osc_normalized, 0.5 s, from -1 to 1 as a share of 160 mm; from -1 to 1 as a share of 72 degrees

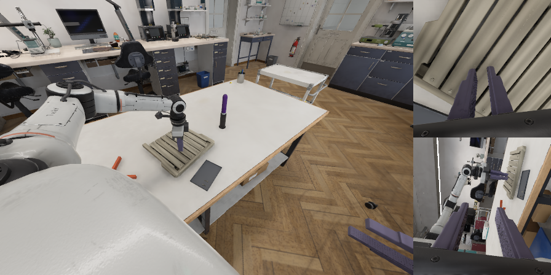R 433 -177 980, 0 100 0, 1 0 -100, 46. L 449 475 822, -1 7 -100, 75 66 3, 18. Base. Head 38 42. Camera 135 52 1353, 58 46 -67, 62 -78 0

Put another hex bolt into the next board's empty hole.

[0.000, 0.000, 0.000, 0.000, 0.000, 0.000, 0.28, -0.138, -0.646, -0.012, 0.259, 0.163, -0.171, 0.72, 0.000, 0.000, 0.000, 0.000, 0.000]
